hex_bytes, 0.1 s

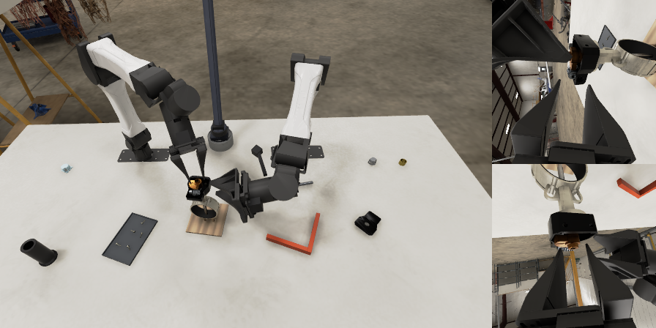R -147 513 412, 29 68 -67, 92 -1 38, 33. L -91 521 385, -97 24 -5, 25 96 -12, 37. Camera 717, -3 75 66, 100 3 0

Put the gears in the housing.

8077FD7FB8038087FE90F800800800800800800811
